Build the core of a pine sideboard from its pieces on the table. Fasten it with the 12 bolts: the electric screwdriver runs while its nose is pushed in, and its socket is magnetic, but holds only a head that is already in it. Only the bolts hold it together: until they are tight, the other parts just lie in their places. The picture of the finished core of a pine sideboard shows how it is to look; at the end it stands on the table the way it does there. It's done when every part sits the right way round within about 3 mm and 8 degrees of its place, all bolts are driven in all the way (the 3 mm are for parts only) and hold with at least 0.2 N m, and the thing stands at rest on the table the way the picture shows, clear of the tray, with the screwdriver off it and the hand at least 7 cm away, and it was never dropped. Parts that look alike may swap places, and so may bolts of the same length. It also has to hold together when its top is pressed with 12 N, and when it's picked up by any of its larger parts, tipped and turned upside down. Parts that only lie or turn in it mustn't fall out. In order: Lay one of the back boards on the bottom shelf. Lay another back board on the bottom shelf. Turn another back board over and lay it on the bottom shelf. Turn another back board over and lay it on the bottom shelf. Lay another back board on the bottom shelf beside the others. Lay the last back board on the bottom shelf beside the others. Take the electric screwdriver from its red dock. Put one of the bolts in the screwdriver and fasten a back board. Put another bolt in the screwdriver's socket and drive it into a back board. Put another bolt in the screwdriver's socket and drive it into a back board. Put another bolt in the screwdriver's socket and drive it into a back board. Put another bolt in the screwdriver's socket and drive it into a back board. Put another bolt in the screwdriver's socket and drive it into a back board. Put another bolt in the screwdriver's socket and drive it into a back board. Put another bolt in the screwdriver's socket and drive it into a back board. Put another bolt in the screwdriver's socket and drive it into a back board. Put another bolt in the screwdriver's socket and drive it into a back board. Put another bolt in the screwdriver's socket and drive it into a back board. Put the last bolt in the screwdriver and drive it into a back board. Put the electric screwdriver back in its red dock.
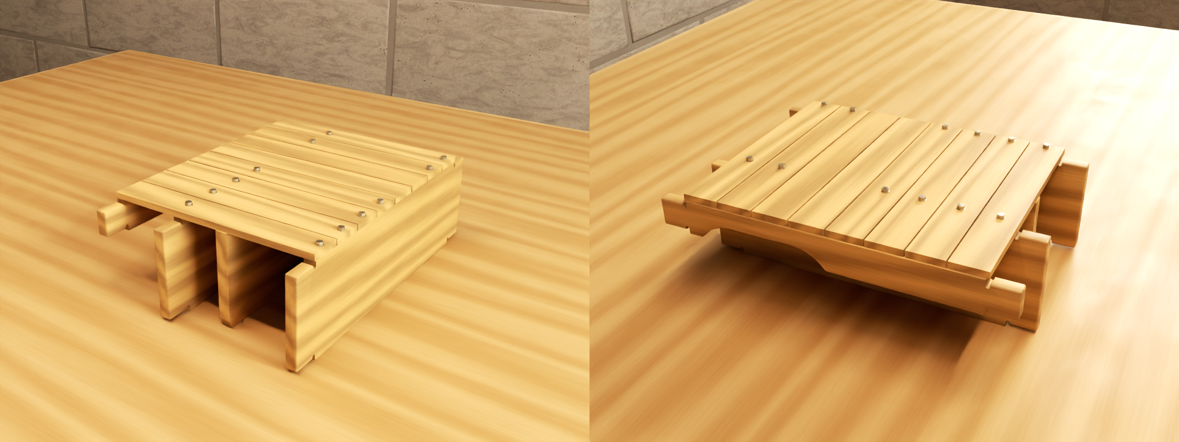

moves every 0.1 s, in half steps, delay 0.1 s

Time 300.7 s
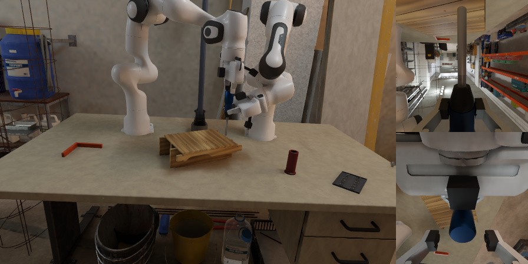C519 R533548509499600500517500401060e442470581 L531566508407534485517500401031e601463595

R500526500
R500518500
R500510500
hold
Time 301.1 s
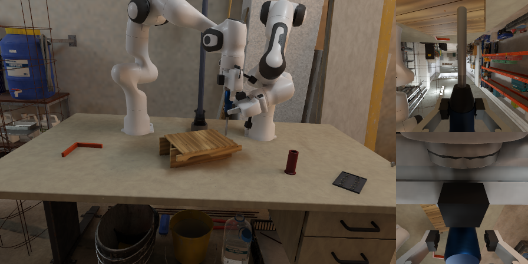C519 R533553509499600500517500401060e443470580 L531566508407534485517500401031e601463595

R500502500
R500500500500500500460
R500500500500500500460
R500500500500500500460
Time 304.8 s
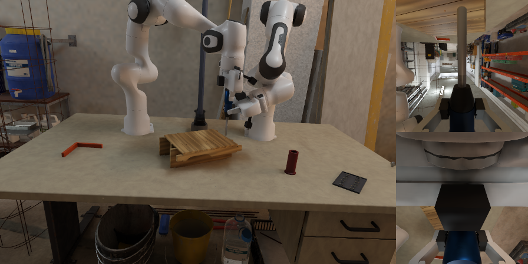C519 R533554509499600500517500401037e443470580 L531566508407534485517500401031e601463595

hold
R500498500
hold
hold
hold
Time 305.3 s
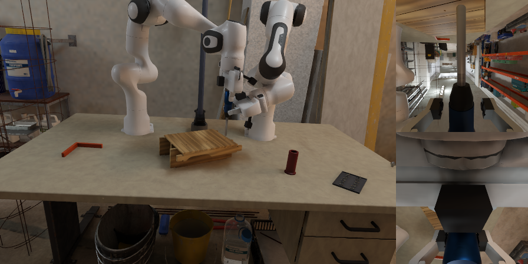C519 R533554509499600500517500401037e443470580 L531566508407534485517500401050e601463595

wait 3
L504500501
L513500502
L531498505
L555500508
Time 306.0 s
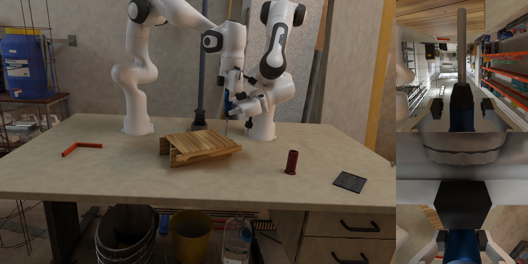C519 R533554509499600500517500401037e443470580 L533566509407534485517500401050e603463596

L573496501501494498494
L584486481503478491500
L588480459507464481487
L587486444509456474500
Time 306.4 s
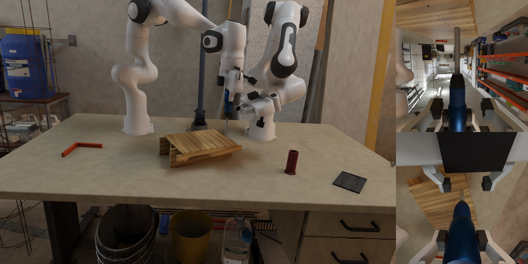C519 R533554509499600500517500401037e443470580 L550564507411538475527501404040e610464605

L587496436511452474494
L590504433513448475500
L593510434515448474493
L594514438518448476500
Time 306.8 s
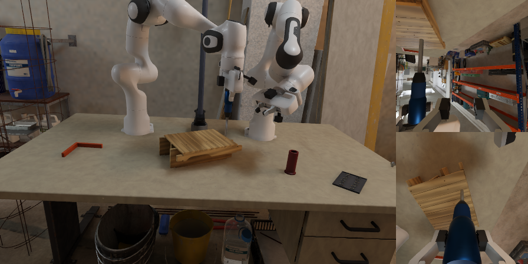C519 R533554509499600500517500401037e443470580 L569564493433556452559502419025e608463605

L595516442521448479493
L599518447521448481500
L601522453522448483494
L602528458523448485500
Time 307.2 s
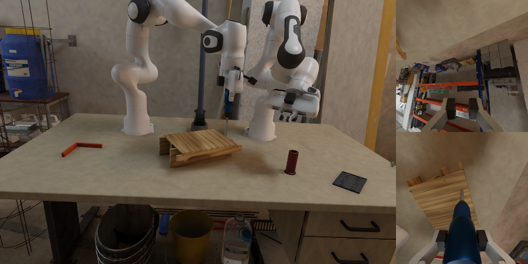C519 R533554509499600500517500401037e443470580 L590568482462573442585502447011e602463596

L600528465523450487500
L590526473522454491500
L580524480519460494500
L581528484519460494500
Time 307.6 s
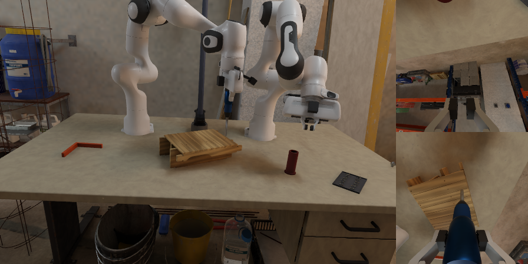C519 R533554509499600500517500401037e443470580 L610574475487585448598502480011e599465586

L585532484522458495500
L589538490523456499500
L593544495523452501500
L596550500526450503500e487524437
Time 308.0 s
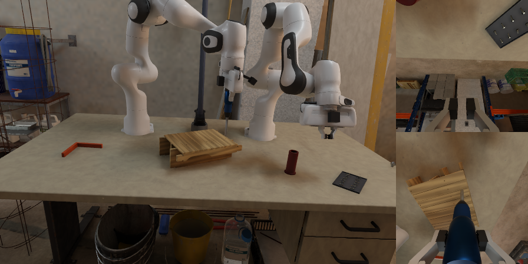C519 R533554509499600500517500401037e443470580 L628581473503593462599502512011e599468575

L594554507527450506500
L588558513526450509500
L583566519524450511500
L572570522521454513500
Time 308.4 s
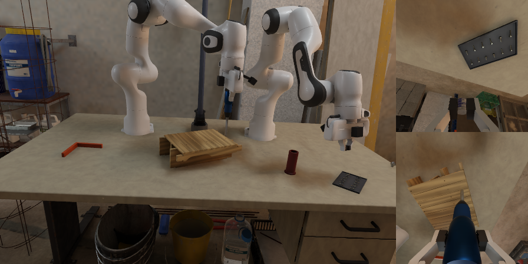C519 R533554509499600500517500401037e443470580 L648594475508598484588501548011e597476560

L557568522519458513500
L537560518514466512500
L520544511509478508500
L507526504506488505500
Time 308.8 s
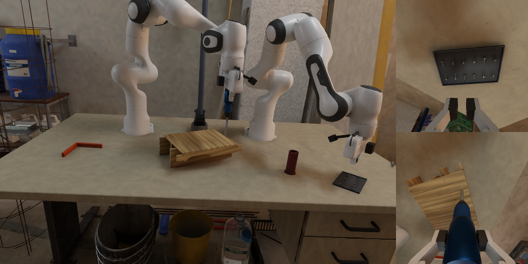C519 R533554509499600500517500401037e443470580 L659607479501600498570501572011e600484549

L500512500502494501500
L501504502
hold
hold
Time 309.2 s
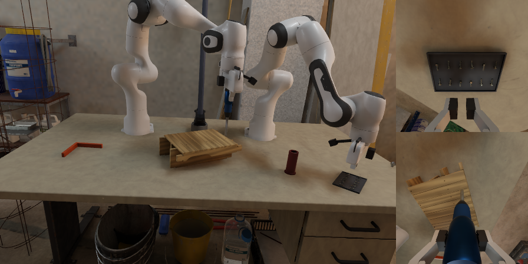C519 R533554509499600500517500401037e443470580 L659610479499600500567500574011e600485548

hold
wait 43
L506502498
L511506496500498500500
L522516497500494500500
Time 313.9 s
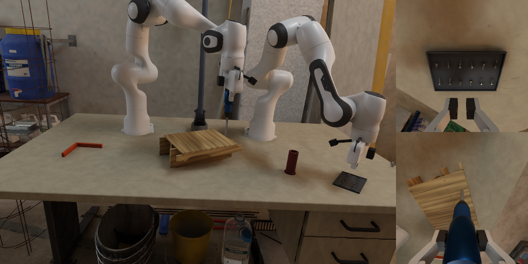C519 R533554509499600500517500401037e443470580 L660610479500600500566500575011e601486547

L530526495500492500500e507526475
L534536496500490500500
L532538494500490500500
L524534497500492500500
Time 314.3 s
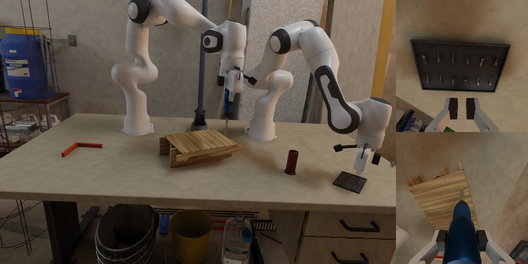C519 R533554509499600500517500401037e443470580 L667617478499600500561500579011e603492542

L512524498500494500500
L504512499
hold
hold
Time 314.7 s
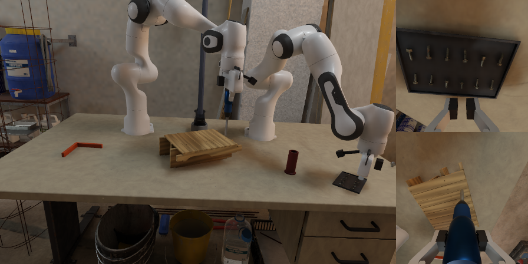C519 R533554509499600500517500401037e443470580 L668621478499600500559500581011e604495540

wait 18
L500500500500500500497
L500500500500500500505
hold
hold
hold
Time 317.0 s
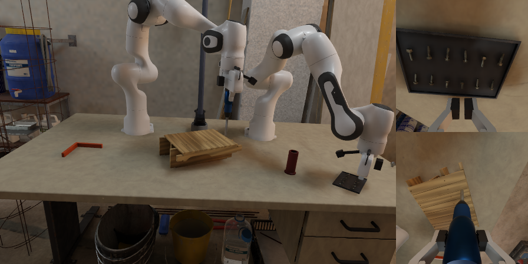C519 R533554509499600500517500401037e443470580 L668621478499600500559500581006e604495540

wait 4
L500504500
L502510499
L502516499
L499518498
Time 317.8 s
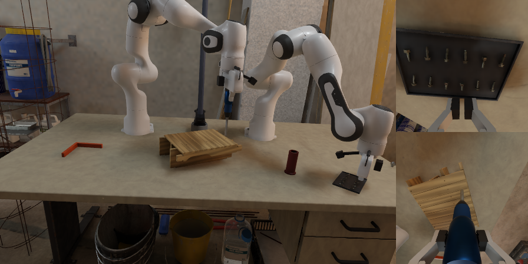C519 R533554509499600500517500401037e443470580 L669622477499600500559500581006e605496539

L499518498
L500514500
L501508502
L501508502
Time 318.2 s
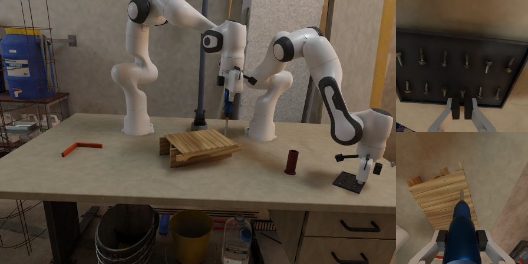C519 R533554509499600500517500401037e443470580 L668625477499600500559500581006e605498537

L501508502
L500506500
hold
hold
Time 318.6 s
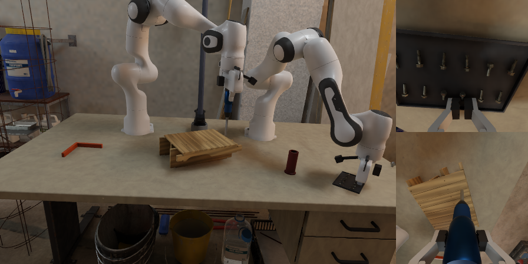C519 R533554509499600500517500401037e443470580 L669627477499600500559500581006e606498537

L500502500
hold
hold
hold
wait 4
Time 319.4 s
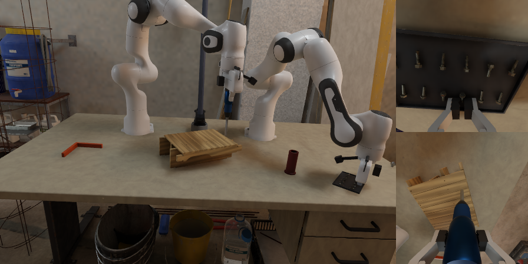C519 R533554509499600500517500401037e443470580 L669627477499600500559500581006e606499537

hold
hold
L500500500500500500494
hold
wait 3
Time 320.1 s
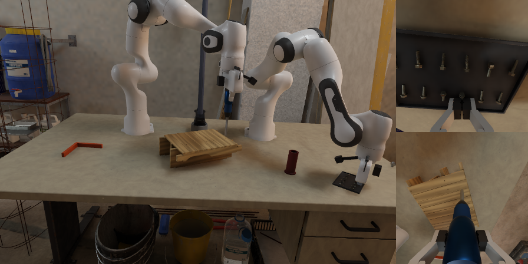C519 R533554509499600500517500401037e443470580 L669627477499600500559500581002e606499537

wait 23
R502498499 L500494500
R503496497501504496500 L500484500
R508496491502508493500 L494466502501498502500
R512494484503512489500 L482446503507496510500
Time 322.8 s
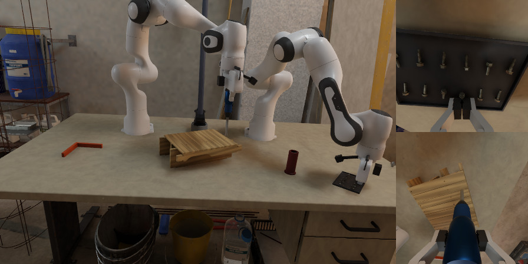C519 R534554509501600500515500401037e443470580 L668625477499600500559500581002e605496538

R519492480504516484500 L464430505512492519500
R525490473502520479500 L438426509518490524500
R528488468501522477500 L416432513519488530500
R527490467501524477500 L402442513520488532500
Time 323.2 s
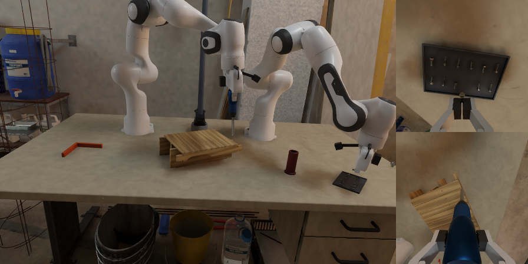C519 R538552504514599502502501400037e443471578 L658610479486599508554501584002e603487546

R527490467501524475500 L397452513520488532500
R528492468499524475500 L393458512518488532500
R527492471497524478500 L391462514517488535500e491484519
R523494474496520480500 L391466512517488535500
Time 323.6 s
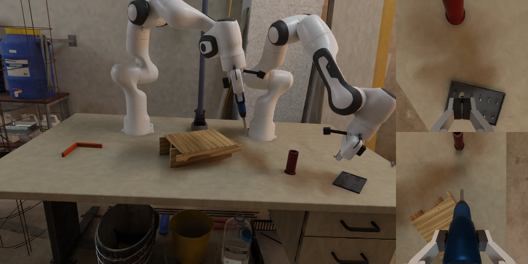C519 R545550497531595498485503401037e444473575 L637600482463591518545500589002e601481552

R517498480497514484500 L388470511517488535500
R509502489499510490500 L388472511515488535500
R505502494498506494500 L388474511513488536500
R501500498 L387478514513486536500
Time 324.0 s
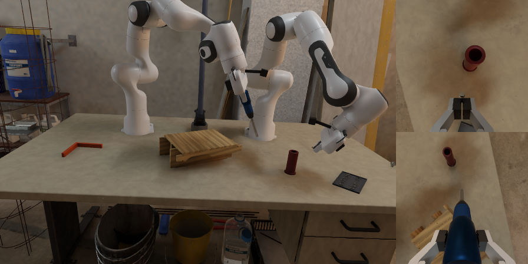C519 R548551493539592493475504403037e445473574 L613594484441577523537500593002e599479555

L386480512513486536500
L386484512511488536500
L386488512511488534500
L386492512509486535500
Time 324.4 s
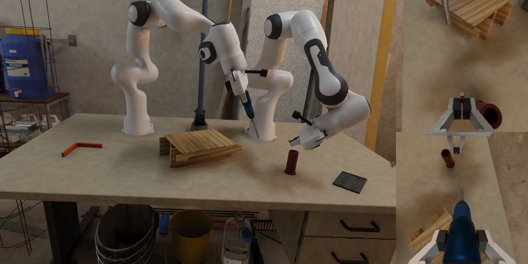C519 R548551493540591492475503403037e445473574 L589590487421558523528500596002e598478556

L395502511509488535500
L411518510507488531500
L438528509506490525500e484524469
L468530504503492518500
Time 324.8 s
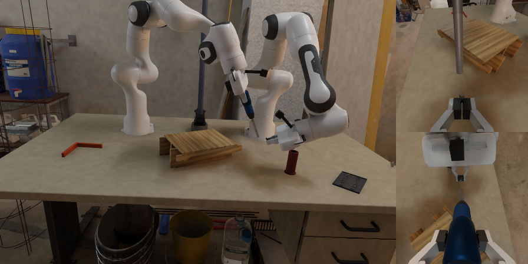C519 R548551493540591492475503403037e445473575 L568592489409537519520500598002e595481552

L490524501501496510500
L498512499
hold
hold
